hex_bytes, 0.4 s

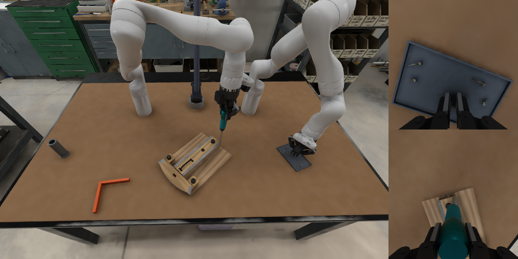R 132 514 533, 1 100 1, 48 1 -87, 34. L 514 743 488, 0 100 0, -68 0 73, 8. Camera 772, 0 76 65, 100 0 0

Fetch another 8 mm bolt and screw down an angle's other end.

7F87FB8B3800800800FFF8027FE81F800800800F6F
